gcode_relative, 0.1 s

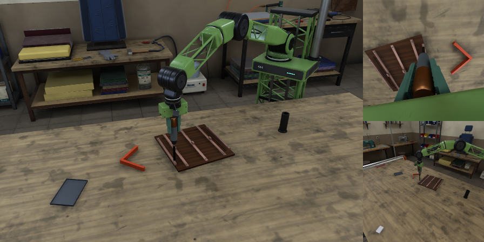R 1162 -19 181, 0 1 -100, 88 -48 0, 30. Base. Camera 2019 680 874, -69 -53 -50, -60 80 -1

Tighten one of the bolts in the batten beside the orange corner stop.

G91 G1 X0.0 Y0.0 Z0.0 A0.0 B0.0 C0.0 S19.8
